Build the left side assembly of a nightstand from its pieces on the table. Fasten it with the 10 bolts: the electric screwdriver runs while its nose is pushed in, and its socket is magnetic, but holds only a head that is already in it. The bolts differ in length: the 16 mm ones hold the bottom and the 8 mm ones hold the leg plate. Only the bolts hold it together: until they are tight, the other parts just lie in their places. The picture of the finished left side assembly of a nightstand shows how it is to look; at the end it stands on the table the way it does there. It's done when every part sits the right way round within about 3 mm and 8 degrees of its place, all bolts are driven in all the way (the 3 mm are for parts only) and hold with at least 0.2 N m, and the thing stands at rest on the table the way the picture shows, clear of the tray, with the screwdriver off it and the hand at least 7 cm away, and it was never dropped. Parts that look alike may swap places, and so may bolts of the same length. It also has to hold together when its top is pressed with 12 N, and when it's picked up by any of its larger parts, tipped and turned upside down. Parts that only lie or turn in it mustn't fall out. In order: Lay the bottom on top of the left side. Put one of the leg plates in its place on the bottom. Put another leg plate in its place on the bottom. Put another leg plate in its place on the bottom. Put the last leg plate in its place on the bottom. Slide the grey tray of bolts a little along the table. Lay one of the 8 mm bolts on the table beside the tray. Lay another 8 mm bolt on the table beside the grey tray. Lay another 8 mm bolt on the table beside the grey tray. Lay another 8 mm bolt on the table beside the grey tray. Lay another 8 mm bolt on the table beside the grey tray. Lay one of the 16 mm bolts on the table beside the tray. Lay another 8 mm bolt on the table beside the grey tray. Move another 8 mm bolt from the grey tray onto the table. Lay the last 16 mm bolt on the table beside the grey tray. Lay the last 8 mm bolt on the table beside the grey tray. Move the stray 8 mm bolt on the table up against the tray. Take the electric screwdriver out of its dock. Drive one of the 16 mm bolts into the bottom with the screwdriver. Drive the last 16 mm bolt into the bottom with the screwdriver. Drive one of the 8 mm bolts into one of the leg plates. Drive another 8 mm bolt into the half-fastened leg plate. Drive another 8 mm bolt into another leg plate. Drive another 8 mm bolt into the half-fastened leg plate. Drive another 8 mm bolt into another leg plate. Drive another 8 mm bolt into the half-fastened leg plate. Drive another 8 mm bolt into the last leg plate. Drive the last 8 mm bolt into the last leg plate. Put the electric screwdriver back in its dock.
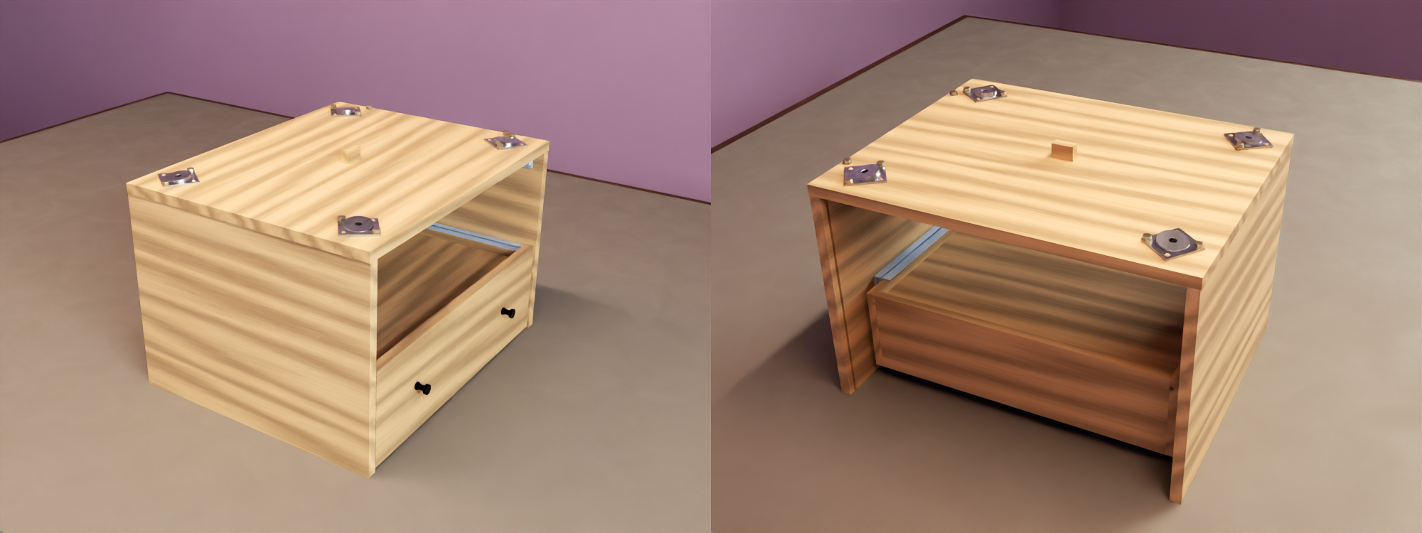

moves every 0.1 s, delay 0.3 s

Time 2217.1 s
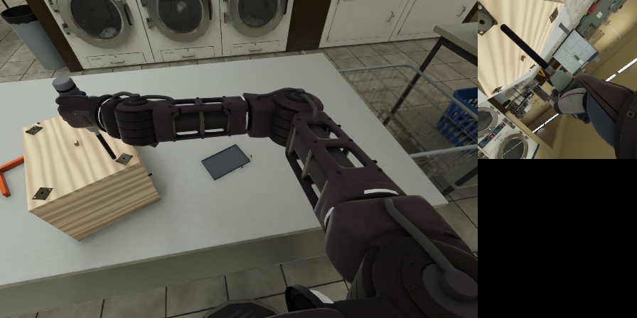C551 R420570348458510590411513457000t530553586i517530559m505529559r492526555l482525553e524566329 E474551

hold
hold
hold
hold
hold
hold
Rr500510490
hold
hold
Rm500509491r499510490
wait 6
Rr498510490
hold
hold
hold
Rl501509486
Ri501509487r499510491
hold
hold
hold
hold
hold
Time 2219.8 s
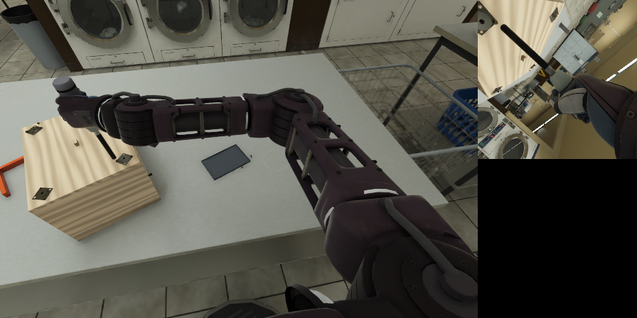C551 R420570348458510590411513457000t530553586i517530559m505529559r492526555l481525553e524566329 E474551

Rl500509486
hold
hold
hold
hold
hold
Rr499510490
hold
hold
hold
hold
Rl499508487
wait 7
Rl501509487
R501497498499500500500
R506490498497500499500
R514484498494500499500
R528490497489500498500
R541500496484499498500
R548505496481499498500e548486500
R550507496480499497500
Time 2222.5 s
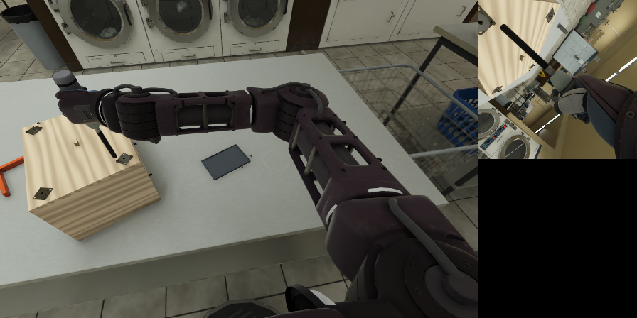C551 R423567348458514590411512456000t530553586i517530559m505529559r492526555l482525553e527563330 E474551

R549508496480499497500
R548508496480499497500
R549509497480500497500
R547509497480500497500
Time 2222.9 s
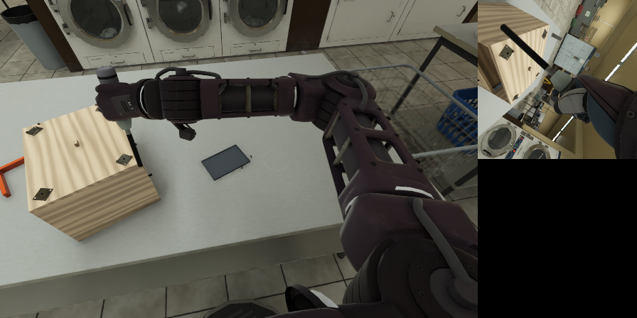C551 R441570346457537583412503453000t530553586i517530559m505529559r492526555l482525553e545558330 E474551

R543508494479501496500
R538505491477504495500
R533503487475509494500l500509486
R528500484474512493500
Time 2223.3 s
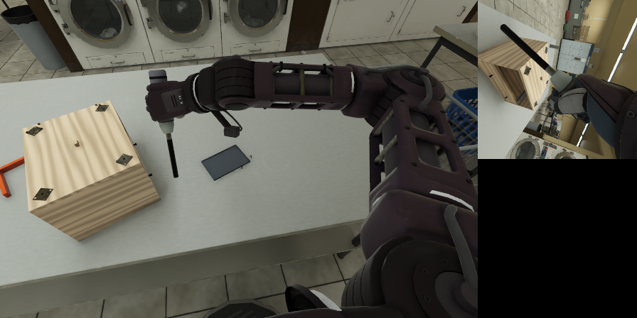C551 R462575345459560569412493453000t530553586i517530559m505529559r492526555l482525553e565553324 E474551

R525499482474514492500m499509492
R523498483474514491500
R523498483474514491500
R524499484473515491500
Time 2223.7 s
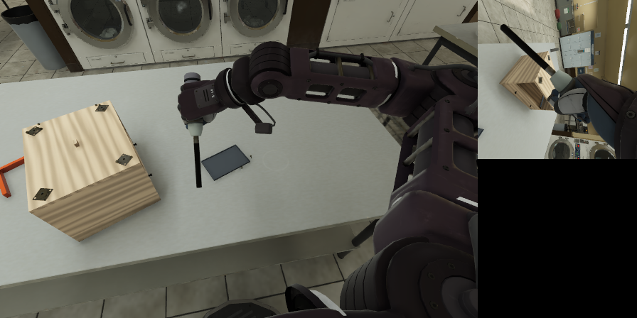C551 R477577339470582548407486466000t530553586i517530559m505529559r492526555l482525553e576549319 E474551

R524502486473515492500
R523505490473515492500l499508487
R522511495475516492500
R522517500476518493500
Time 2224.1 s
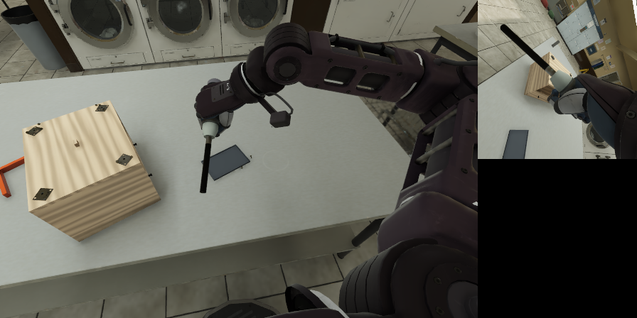C551 R488577332488598519401490491000t530553586i517530559m504529559r492526555l482525553e580547316 E474551

R522523506477520493500m500509491
R523526511478520494500l500509487
R523529513478520494500e507504493
R523530514478520494500
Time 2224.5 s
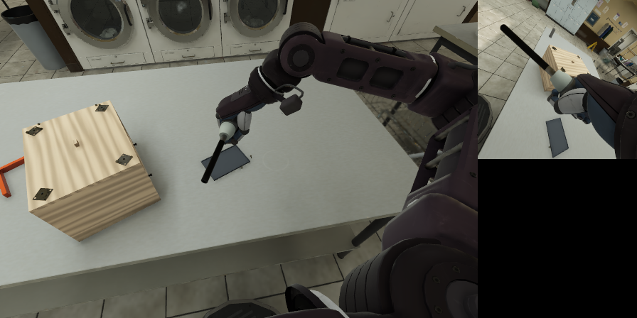C551 R498582328498599483401501517000t530553586i516530559m504529559r492526555l481525553e584548313 E474551

R523529514479520493500
R524528514479519493500
R524528513479520494500
R523528511479520494500
